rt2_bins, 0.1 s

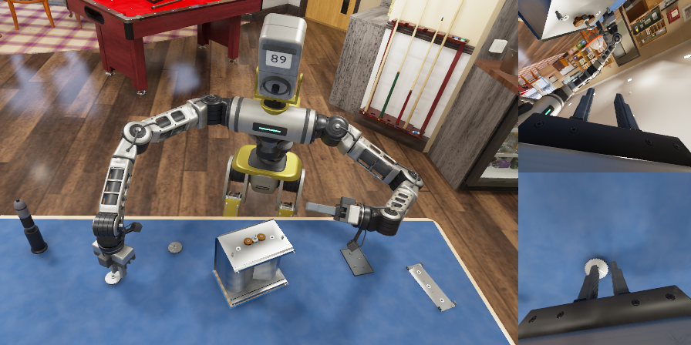R 560 -366 802, 0 1 -100, 27 96 1, 22. L 427 162 1091, -2 -100 -1, 72 -2 70, 37. Base. Camera 1137 60 1759, -77 -6 -63, -16 98 11

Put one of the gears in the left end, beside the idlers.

0 129 125 125 128 128 128 205 128 128 128 128 128 128 170 128 128 128
